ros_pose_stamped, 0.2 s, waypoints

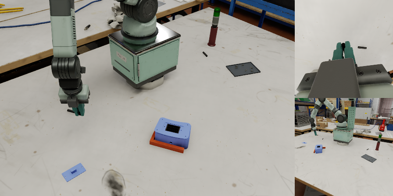R 138 -419 119, -12 10 -99, -62 -78 0, 9. Camera 875 -688 816, -59 48 -65, 63 78 0
pose: {position: {x: 0.1380, y: -0.4187, z: 0.1191}, orientation: {x: -0.941, y: 0.329, z: 0.074, w: 0.026}}
gripper: {position: 0.0090}

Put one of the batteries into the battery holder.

pose: {position: {x: 0.1774, y: -0.3828, z: 0.1213}, orientation: {x: -0.880, y: 0.470, z: 0.058, w: 0.032}}
gripper: {position: 0.0003}
